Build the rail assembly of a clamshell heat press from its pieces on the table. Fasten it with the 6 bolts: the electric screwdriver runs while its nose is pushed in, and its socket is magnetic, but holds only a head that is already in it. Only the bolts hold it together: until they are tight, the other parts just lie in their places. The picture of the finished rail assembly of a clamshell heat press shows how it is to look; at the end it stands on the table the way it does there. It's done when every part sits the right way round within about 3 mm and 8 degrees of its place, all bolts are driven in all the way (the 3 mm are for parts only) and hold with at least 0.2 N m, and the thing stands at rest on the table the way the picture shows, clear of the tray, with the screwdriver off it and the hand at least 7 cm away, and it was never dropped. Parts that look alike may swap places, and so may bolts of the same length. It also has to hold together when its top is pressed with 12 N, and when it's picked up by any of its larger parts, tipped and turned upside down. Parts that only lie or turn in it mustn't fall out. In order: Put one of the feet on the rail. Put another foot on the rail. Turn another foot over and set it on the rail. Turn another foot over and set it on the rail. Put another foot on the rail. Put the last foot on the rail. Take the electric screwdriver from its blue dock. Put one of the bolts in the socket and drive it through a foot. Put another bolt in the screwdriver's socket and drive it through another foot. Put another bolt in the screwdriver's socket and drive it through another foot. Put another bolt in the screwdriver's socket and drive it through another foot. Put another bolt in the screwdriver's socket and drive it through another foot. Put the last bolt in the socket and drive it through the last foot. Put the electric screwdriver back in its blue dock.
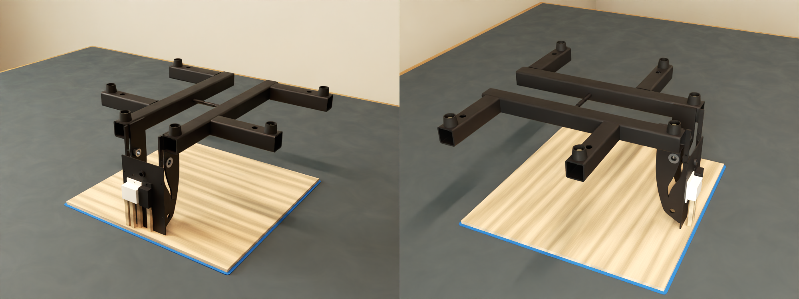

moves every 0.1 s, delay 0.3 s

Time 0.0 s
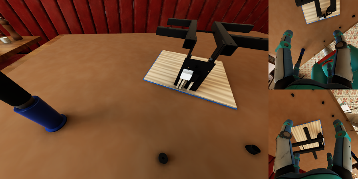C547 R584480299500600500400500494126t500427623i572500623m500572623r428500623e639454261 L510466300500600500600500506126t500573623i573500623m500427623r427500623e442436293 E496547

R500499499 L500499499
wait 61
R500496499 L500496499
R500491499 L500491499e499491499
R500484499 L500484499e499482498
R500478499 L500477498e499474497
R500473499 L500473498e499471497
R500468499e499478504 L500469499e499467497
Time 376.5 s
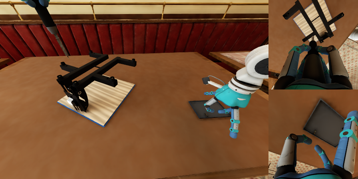C542 R582578302500600499599500485014t500486611i596500609m500514611r404500608e622481260 L425497344505600500597495476022t500517622i517500623m500482622r482500623e377449288 E512542

L490509505i458497461r541497465
L496506501i458497461r541497465
Li458497461r541497465
L500498499i458497461r541497465
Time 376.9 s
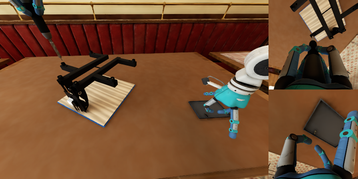C542 R582578302500600499599500485014t500486611i596500609m500514611r404500608e622481260 L416503350504600500597496476022t500517622i517500623m500482622r482500623e376450288 E512542

Li458497461r541497465
Li458497461r541497465
Li458497461r541497465
Li458497461r541497465
Li458497460r541497464
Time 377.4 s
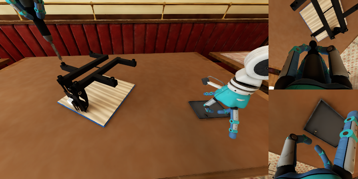C542 R582578302500600499599500485014t500486611i596500609m500514611r404500608e622481260 L416504350504600501597497476022t500517622i517500623m500482622r482500623e375451288 E512542

Li458497460r541497464
Li458497461r541497465
Li458497461r541497465
Li458497460r541497464
Li458497460r541497464
Li458497460r541497464
Li458497460r541497464
Li458497460r541497464
Li458497460r541497464
Li458497460r541497464
Li458497460r541497464
Li458497460r541497464
Li458497460r541497464
Li458497460r541497464
Li458497460r541497464
L499499498i458497460r541497464
L498501498i458497460r541497464
L499501498i458497460r541497464
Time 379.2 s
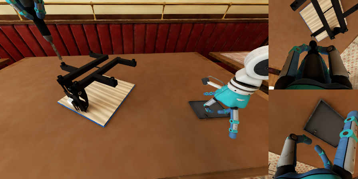C542 R582578302500600499599500485014t500486611i596500609m500514611r404500608e622481260 L416504350504600501597497476022t500517622i517500623m500482622r482500623e375451288 E512542

L500500499i458497460r541497464
L500500499i458497460r541497464
Li458497460r541497464
Li458497460r541497464
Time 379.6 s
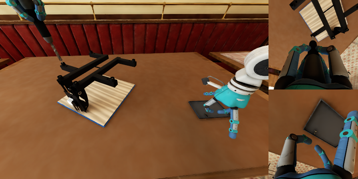C542 R582578302500600499599500485014t500486611i596500609m500514611r404500608e622481260 L416505350504600501597497476022t500517622i517500623m500482622r482500623e375451288 E512542

Li458497460r541497464
Li458497460r541497464
L500498499i458497460r541497464
Li458497460r541497464
L500498498i458497460r541497464
L500499498i458497460r541497464
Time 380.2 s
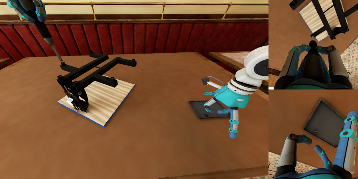C542 R582578302500600499599500485014t500486611i596500609m500514611r404500608e622481260 L416506350504600501597497476022t500517622i517500623m500482622r482500623e375452288 E512542

Li458497460r541497464
L499500498i458497460r541497464
L499500498i458497460r541497464
L499500499i458497460r541497464
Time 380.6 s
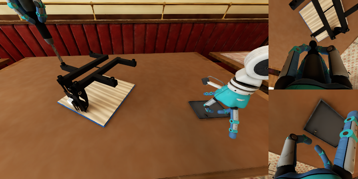C542 R582578302500600499599500485014t500486611i596500609m500514611r404500608e622481260 L416507350504600501597497476022t500517622i517500623m500482622r482500623e375452288 E512542

L500499499i458497460r541497464
Li458497460r541497464
L500498499i458497460m500540468r541497464
L500499499i458497460r541497464
